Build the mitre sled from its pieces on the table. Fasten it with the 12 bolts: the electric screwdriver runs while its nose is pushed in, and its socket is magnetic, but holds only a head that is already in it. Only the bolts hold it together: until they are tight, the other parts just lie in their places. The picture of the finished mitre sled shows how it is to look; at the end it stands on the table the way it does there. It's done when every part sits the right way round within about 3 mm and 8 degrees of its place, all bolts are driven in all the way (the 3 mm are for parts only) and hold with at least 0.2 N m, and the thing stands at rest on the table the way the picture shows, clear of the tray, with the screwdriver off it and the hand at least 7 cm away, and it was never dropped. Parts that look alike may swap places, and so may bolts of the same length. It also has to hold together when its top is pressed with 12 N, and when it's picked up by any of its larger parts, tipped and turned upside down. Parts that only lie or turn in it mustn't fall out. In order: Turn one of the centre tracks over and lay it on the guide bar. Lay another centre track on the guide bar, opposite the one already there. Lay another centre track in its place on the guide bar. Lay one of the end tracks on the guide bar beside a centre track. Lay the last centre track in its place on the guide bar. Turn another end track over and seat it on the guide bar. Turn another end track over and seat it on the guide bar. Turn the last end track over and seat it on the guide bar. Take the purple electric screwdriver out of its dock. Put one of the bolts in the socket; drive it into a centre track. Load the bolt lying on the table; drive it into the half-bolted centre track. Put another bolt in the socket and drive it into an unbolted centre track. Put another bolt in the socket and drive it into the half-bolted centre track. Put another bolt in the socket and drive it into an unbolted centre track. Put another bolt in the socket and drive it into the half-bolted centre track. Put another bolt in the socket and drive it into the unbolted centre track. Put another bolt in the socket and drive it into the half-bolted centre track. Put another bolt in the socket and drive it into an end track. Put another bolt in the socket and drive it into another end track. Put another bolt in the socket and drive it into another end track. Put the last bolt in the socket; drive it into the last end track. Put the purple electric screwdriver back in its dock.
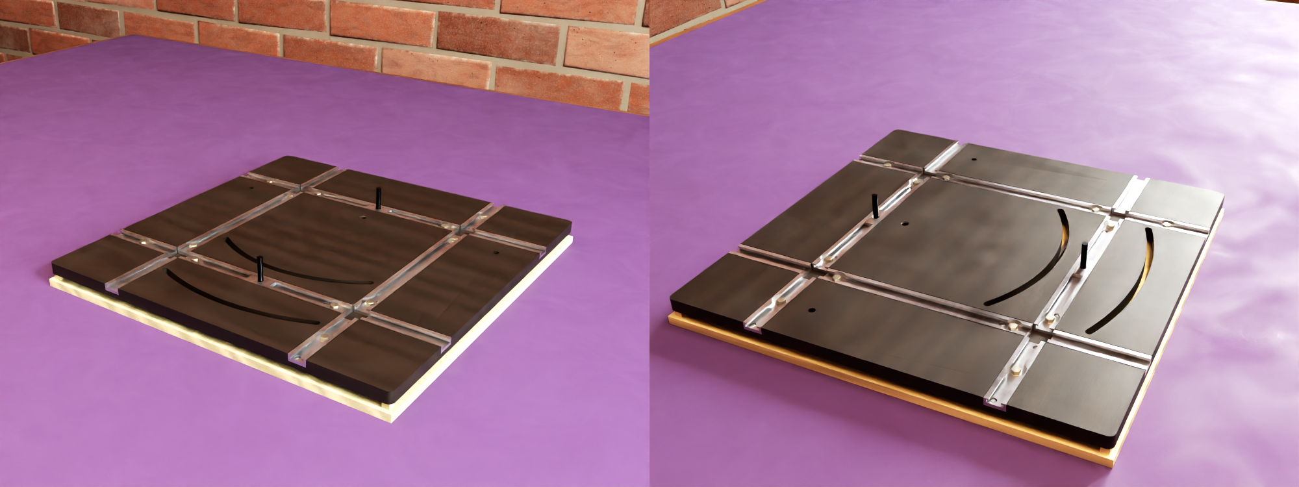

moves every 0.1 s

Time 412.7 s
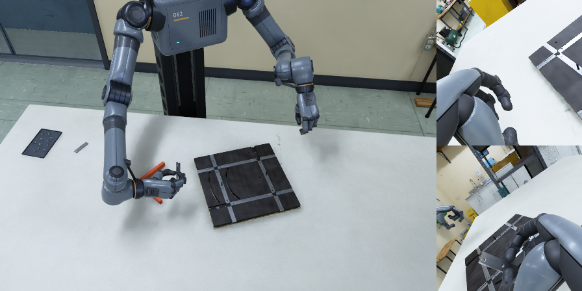C545 R471737448551529581584501446001t517533608i525556609m506544569r487541562e415700506 L579732497499600501473499596012t517474607i526434609m506456575r487460566e572714605

R521506503509505494500 L499500501500499501500
R521507504508505494500 L497500501499496502500
R522506505508505494500 L494500503498492505500
R521505505508505494500 L490500505497488508500
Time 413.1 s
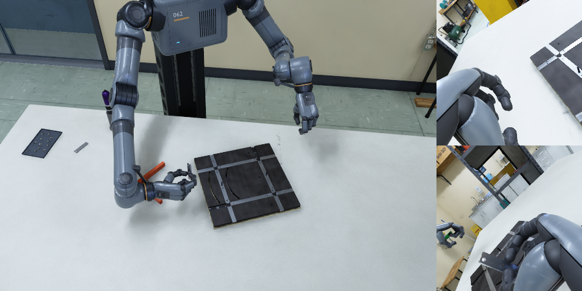C545 R480739450559513580580501440001t517533608i525556609m506544569r487541562e420703507 L578732498495600499467499594012t517474607i526434609m506456575r487460566e571715606

R522504508507505494500 L486499507496483510500
R524503511505504495500 L483500509494480512500
R527501515503503497500e499517517 L482500509491480514500
R529498519502502498500 L483501509489483515500
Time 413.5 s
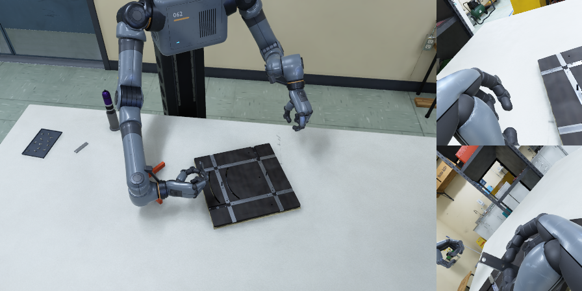C545 R491740454564502577577501436001t517533608i525556609m506544569r487541562e422709513 L570732501479597486442499582012t517474607i526434609m506456575r487460566e561722610

R531498523 L486501510486486517500
R530497524501501499500 L489501509484490519500
R531496525t500504498 L490503507482495520500
R532495525500501500500 L491504506480497520500
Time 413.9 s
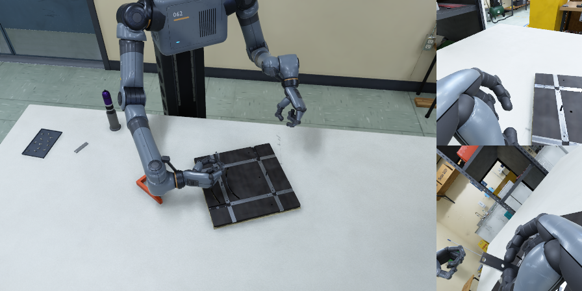C545 R505739465565500576576501435001t517533608i525556609m506544569r487541562e422717523 L564732503457581460430499572012t517474607i526434609m506456575r487460566e546726622

R534495525 L491504507479498521500
R534497525500501499500 L491504507479498521500
R533497524500502499500t501503499 L491504506479498520500
R533496524e504507512 L490504505479498520500
